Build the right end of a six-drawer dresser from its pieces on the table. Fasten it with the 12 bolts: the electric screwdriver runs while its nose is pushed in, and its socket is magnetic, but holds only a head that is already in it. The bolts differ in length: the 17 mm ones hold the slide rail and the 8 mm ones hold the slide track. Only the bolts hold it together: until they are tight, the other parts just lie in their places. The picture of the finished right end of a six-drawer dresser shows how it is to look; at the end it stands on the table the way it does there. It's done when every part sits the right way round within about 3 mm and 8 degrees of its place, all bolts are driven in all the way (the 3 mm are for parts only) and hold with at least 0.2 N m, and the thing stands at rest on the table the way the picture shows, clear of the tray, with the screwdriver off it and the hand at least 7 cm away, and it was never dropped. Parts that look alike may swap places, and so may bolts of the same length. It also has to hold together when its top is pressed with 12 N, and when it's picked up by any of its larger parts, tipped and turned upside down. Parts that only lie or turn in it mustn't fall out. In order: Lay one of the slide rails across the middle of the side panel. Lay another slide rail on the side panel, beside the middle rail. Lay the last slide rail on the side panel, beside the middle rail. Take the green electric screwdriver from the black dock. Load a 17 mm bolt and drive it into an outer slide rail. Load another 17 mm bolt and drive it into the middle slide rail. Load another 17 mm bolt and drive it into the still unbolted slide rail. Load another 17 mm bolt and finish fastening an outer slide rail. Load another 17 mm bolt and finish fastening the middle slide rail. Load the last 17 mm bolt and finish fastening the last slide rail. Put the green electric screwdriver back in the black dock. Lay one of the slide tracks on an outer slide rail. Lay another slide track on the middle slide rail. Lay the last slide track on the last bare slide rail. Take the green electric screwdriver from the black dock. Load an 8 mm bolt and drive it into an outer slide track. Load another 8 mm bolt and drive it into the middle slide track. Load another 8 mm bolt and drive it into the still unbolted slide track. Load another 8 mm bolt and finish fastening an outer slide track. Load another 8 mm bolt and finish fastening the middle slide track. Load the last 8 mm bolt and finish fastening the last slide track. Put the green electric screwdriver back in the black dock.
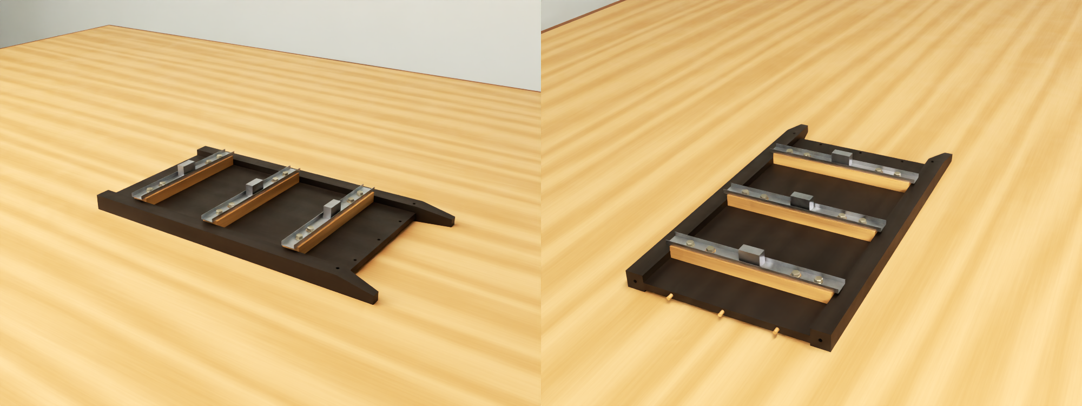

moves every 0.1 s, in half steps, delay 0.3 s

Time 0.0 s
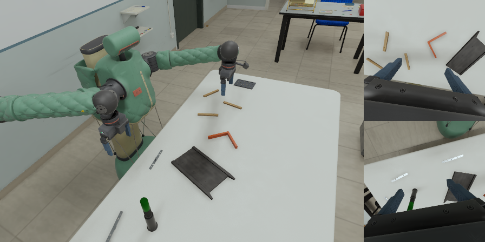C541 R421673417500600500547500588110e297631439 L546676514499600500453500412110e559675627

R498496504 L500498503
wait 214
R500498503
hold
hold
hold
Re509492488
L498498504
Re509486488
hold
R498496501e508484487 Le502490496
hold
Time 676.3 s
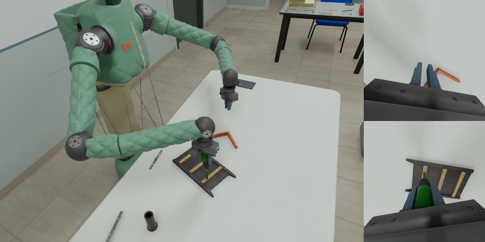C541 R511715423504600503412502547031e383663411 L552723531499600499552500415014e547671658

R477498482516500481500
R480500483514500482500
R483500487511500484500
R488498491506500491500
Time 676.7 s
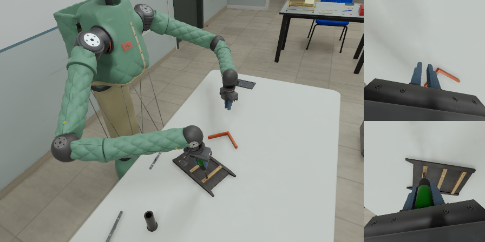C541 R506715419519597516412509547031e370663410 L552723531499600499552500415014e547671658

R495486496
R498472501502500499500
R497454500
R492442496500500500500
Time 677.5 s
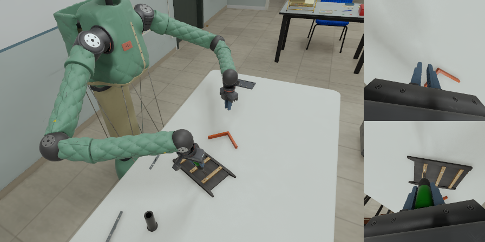C541 R502708415527594523414514548031e360659409 L552723531499600499552500415014e547671658

R416454433486500515500
R421454437488500514500
R425454439489500516500e476460495
R422456435487500517500
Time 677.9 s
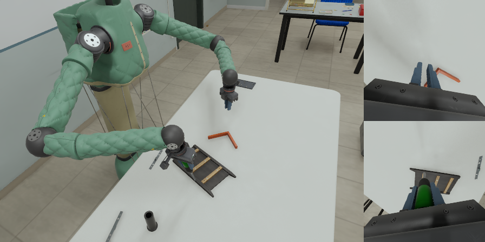C541 R488698403519597515413510547031e352650407 L552723531499600499552500415014e547671658

R421458434486500515500
R420462435488500514500
R423468440491500512500
R429480441493500508500
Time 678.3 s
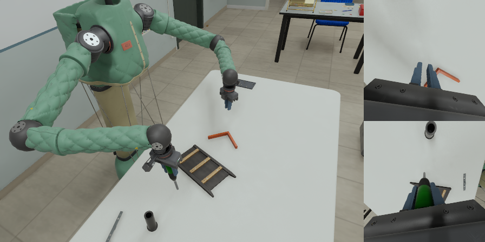C541 R472690390508599507412504547031e343640406 L552723531499600499552500415014e547671658

R435494446495500504500
R441504454497500502500
R450508462
R462506469
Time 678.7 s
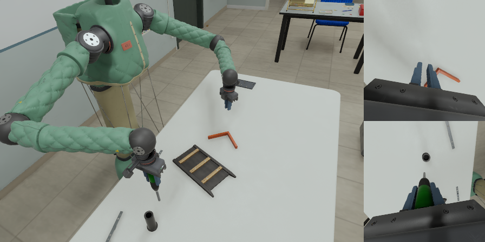C541 R457685376502600501412501547031e334631407 L552723531499600499552500415014e547671658

R476502481
R487498492
hold
hold
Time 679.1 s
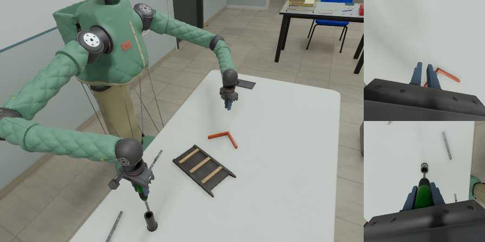C541 R448688368501600500411501547031e327626408 L552723531499600499552500415014e547671658

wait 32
R500500503
R500510503
R501528504
R501542504
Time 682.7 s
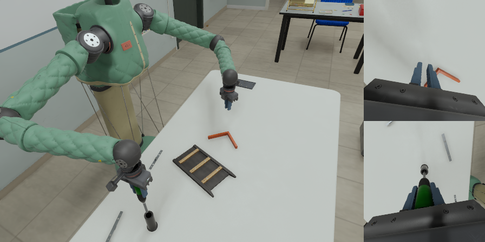C541 R447688367501600500412501547031e326626409 L552723531499600499552500415014e547671658

R501552504
R500558503
R500560503
R498560504
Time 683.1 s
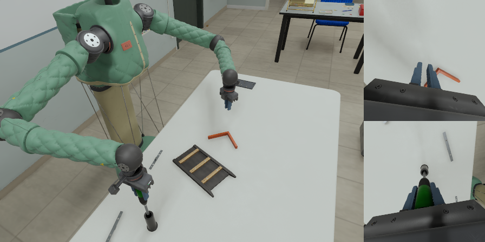C541 R447694368501600500412501547031e327627409 L552723531499600499552500415014e547671658

R498552504
R497544502
R497532502
R500524503
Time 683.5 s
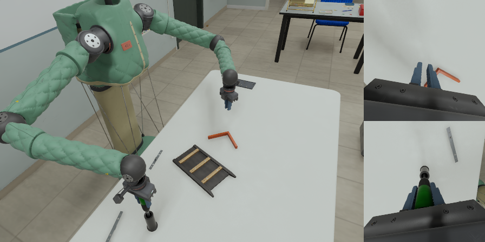C541 R447708368501600500412500547031e328631409 L552723531499600499552500415014e547671658

R500514503
R500510503
R500504503
hold
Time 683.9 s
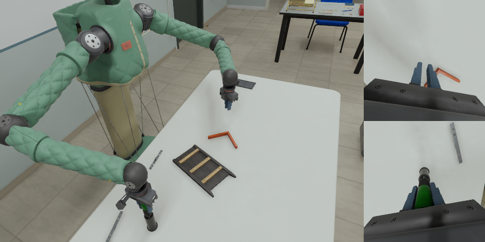C541 R447716368501600500412501547031e329634409 L552723531499600499552500415014e547671658

hold
hold
hold
Re511532502
hold
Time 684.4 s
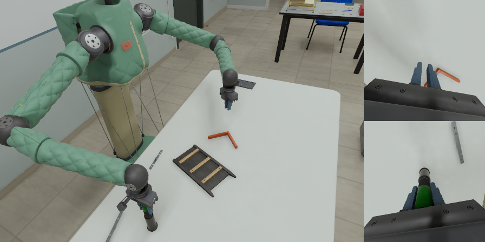C541 R447718368501600500412500547031e329635409 L552723531499600499552500415014e547671658

hold
hold
hold
hold
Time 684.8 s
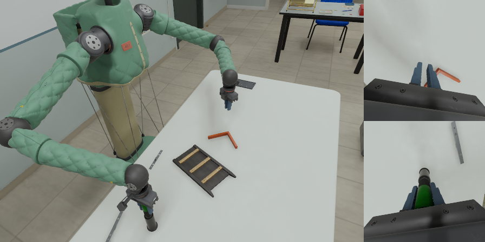C541 R447718368500600500412500547031e329637409 L552723531499600499552500415014e547671658

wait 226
R500496503500500500529
hold
hold
R497496502
hold
hold
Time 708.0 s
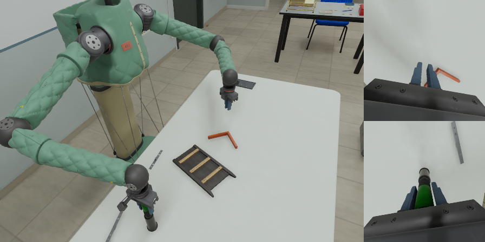C541 R448718368500600500411500547048e329637409 L552723531499600499552500415014e547671658

R500490503
R501472502
R501450502
R500426503
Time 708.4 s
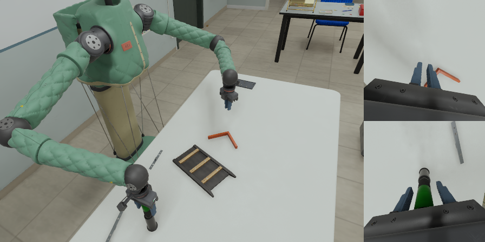C541 R447718368500600500412500547060e329637409 L552723531499600499552500415014e547671658

R498412504
R500404500
R498410491500506500460
R494424472500516500500
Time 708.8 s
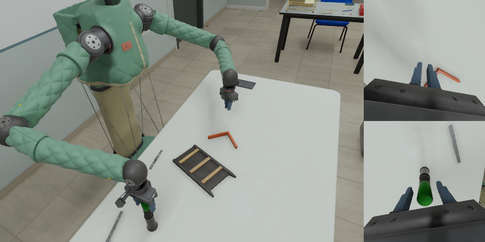C541 R448710368500600500412500547060e328634409 L552723531499600499552500415014e547671658

R490436450500530500500
R488450430500542500500
R489462418500548500500
R489486418500550500500
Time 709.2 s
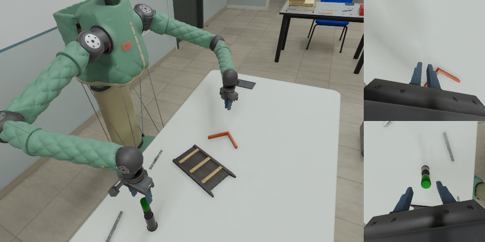C541 R447692365501600500414500551052e327630409 L552723531499600499552500415014e547671658

R490506423500548500500
R488528430498544501500
R488540430498544501500
R491550427497544500500
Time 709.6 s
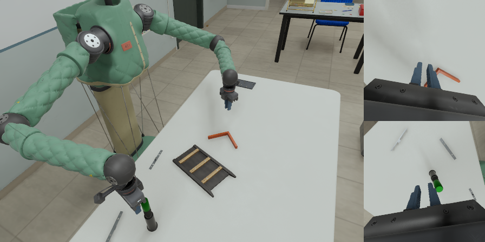C541 R445685348501600501435500576020e332632408 L552723531499600499552500415014e547671658

R493556423497544500500
R493562423498544501500e575544497
R490564426498542501500
R487566422497544500500
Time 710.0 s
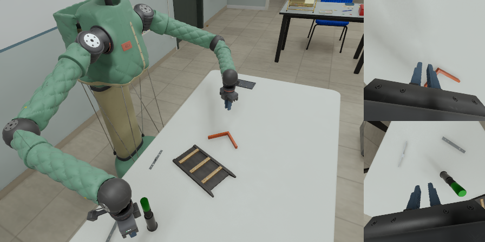C541 R443693333501600501462500593020e339639407 L552723531499600499552500415014e547671658

R487564425497544500500
R488558427498544501500
R491552434498540501500
R495544449497532500500
